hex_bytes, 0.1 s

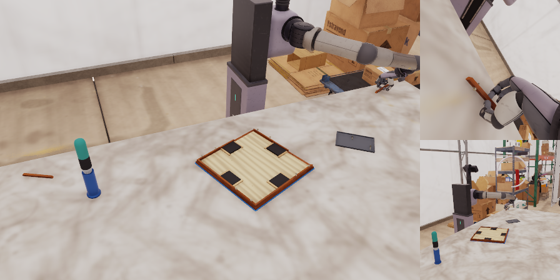R 839 905 1571, 0 100 2, -64 -1 77, 0, tips 15 31 89, 15 48 91, 6 38 53, -8 36 47. Base. Camera 914, 0 61 79, 100 0 0

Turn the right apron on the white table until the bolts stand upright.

7FB8238017FD801719FF2800800800800800800800800800800800800800800800
